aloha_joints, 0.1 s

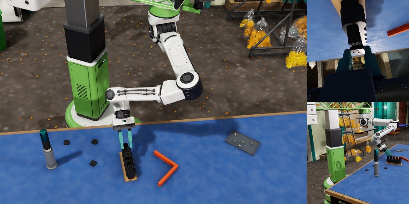R joints 48 87 113 123 -32 -97 59, 346 -458 99, 41 -63 -66, 84 55 0, 27. Torso joints 387. Base. Camera 751 -1339 1275, -23 69 -68, 93 36 5
[0.834, 1.521, 1.965, 2.147, -0.565, -1.696, 1.030, 0.28, 0.387, 0.000, 0.000, 0.000]

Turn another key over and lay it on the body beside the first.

[0.856, 1.523, 1.972, 2.143, -0.559, -1.726, 1.029, 0.19, 0.387, 0.000, 0.000, 0.000]
